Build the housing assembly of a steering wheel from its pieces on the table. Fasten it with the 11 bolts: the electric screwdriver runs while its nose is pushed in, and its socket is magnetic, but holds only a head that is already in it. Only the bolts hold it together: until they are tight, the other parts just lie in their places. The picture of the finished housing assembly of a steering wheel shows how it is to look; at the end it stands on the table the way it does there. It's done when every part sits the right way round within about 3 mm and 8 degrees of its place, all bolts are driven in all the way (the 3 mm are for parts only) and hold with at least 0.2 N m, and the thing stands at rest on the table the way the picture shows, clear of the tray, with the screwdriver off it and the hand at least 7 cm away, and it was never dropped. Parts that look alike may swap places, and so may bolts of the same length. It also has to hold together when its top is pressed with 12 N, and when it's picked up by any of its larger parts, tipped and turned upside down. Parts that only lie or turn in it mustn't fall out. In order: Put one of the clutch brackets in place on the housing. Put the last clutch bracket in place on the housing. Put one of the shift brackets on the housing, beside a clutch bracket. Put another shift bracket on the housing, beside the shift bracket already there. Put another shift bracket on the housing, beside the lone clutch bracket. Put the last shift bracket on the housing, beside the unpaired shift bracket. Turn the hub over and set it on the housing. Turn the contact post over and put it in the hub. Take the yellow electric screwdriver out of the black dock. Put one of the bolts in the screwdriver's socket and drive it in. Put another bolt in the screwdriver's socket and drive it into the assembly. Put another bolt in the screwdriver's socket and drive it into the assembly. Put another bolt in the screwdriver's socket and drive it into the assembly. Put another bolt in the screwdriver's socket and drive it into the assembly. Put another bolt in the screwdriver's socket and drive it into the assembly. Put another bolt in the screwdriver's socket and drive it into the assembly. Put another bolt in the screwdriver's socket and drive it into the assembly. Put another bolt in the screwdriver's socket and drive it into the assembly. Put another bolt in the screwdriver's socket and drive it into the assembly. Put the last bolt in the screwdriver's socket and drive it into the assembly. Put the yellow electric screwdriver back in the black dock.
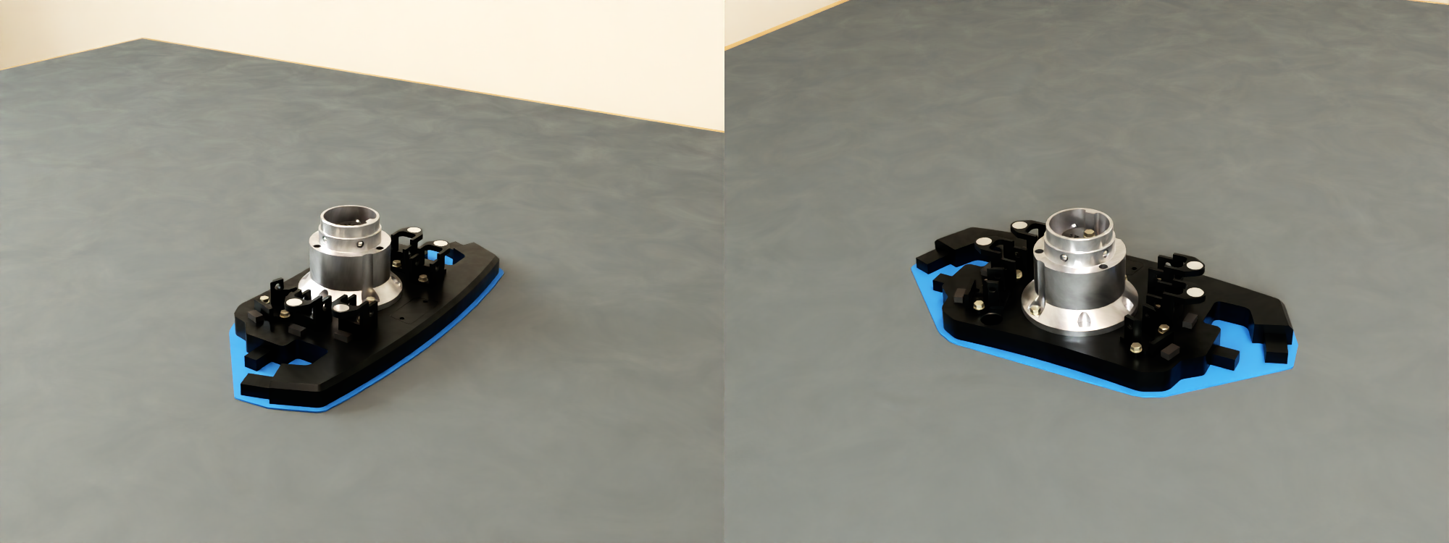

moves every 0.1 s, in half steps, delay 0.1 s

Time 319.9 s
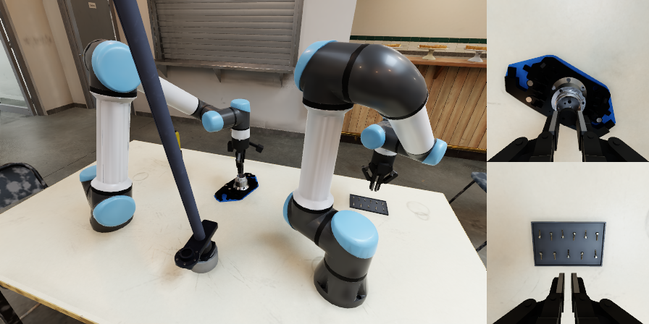C528 R631643465500600500594500467008 L497645497500600500488500401021

L501516498
L500508500
L500504500
L500502500
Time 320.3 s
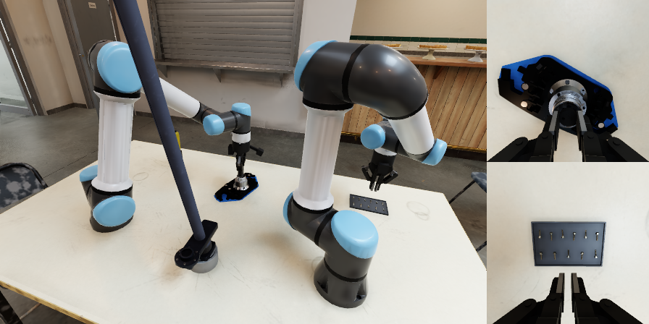C528 R631643465500600500594500467008 L498648496500600499487499401021

hold
hold
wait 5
L500500500500500500514
L500500500500500500507
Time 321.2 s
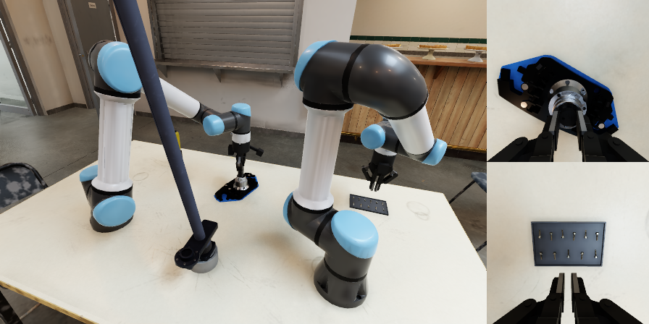C528 R631643465500600500594500467008 L497648496500600499487499401021

hold
hold
hold
hold
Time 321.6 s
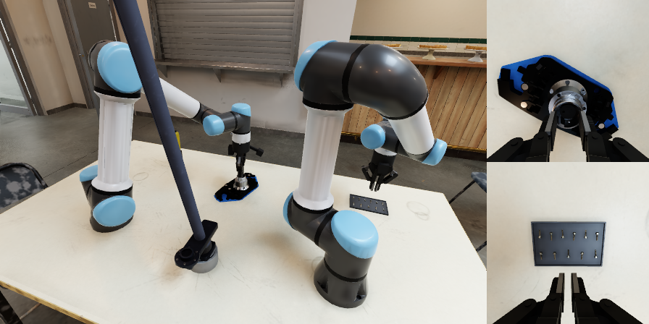C528 R631643465500600500594500467008 L497648496500600499487499401028

L500494500
L501482498
L501470498
L500462500
L500462500
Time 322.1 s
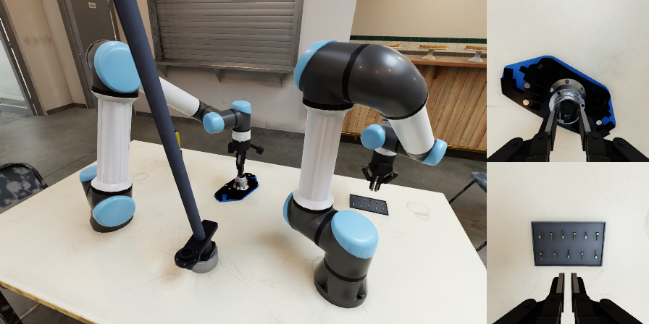C528 R631643465500600500594500467008 L498643496500600499487500401028

L500472500
L500482500
hold
hold
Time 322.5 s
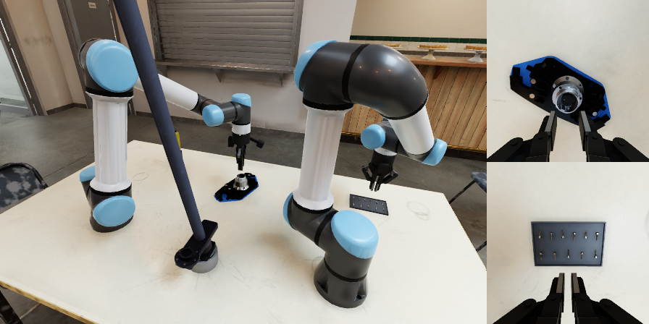C528 R631643465500600500594500467008 L498638496500600499487499401028

hold
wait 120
R499502502 L499500502500500500524
R496508507 L488494508500502500500
R493516515 L474488515500504500500
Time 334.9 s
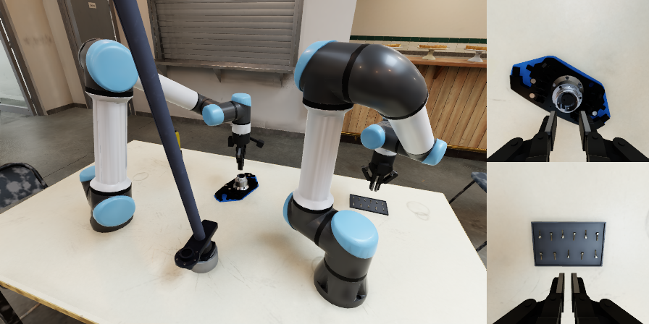C528 R631644465500600500594500467008 L497638497500600499487499401045

R488524526 L459480523500508500500
R484532534 L450472531500510500500
R480546538 L435464542500512500500
R483554538 L424458548500514500500
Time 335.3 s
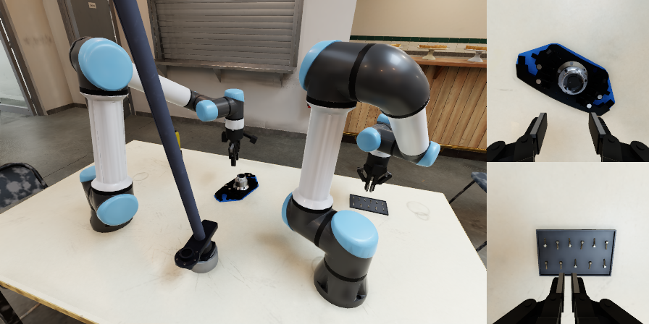C528 R628650472500600500594500467008 L487633502500600499481499402052

R489552525 L423456550500516500500
R495544509 L421458548500516503500
R499530502 L424458548500516503500
R500518500 L427460548502514501500
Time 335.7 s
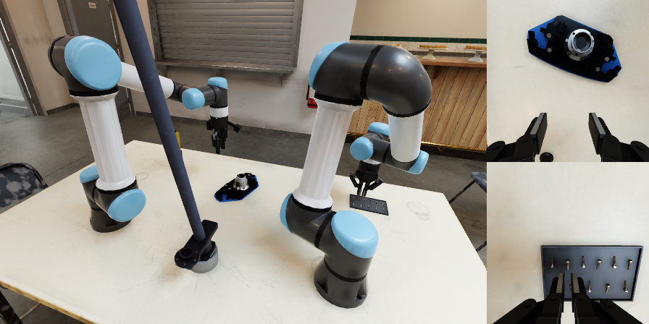C528 R626661476500600500594500467008 L470623513501600500469500405052

L424458548502514501500
L421456548500516503500
R500500500 L423458547499516502500
L421458548499516502500
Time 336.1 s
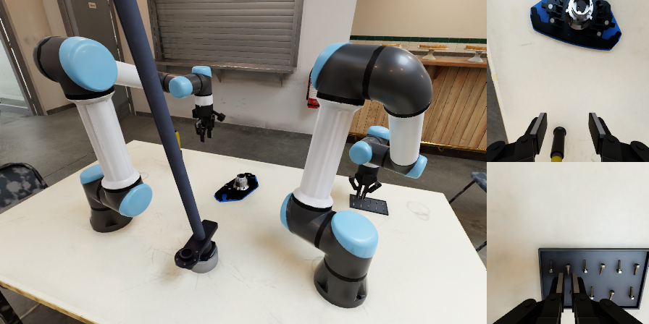C528 R626662476500600500594500467008 L453614523501600500459500409052

L423460547502514501500
L421462548502516501500
L419466551500516503500
L419472551500514503500
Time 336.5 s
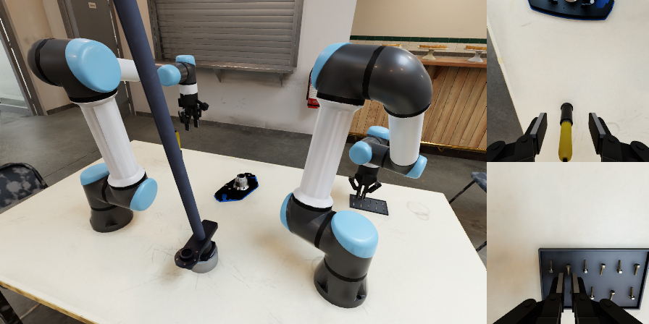C528 R626662476500600500594500467008 L438607533501600501449501414052

L416478549502514501500
L418488546502516501500
L440510536500512503500
L466526524500506503500
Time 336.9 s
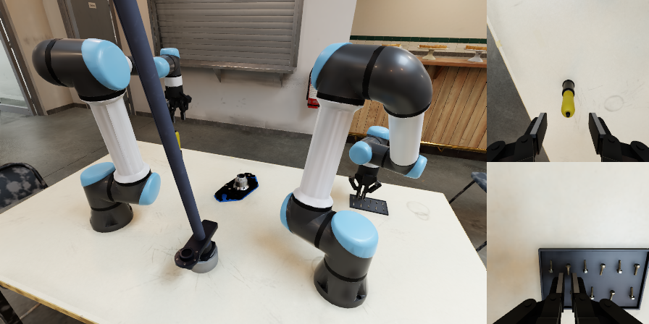C528 R626662476500600500594500467008 L418602544501600501439501421052

L487528510
L499520502
L502512501
L500504500500500500500
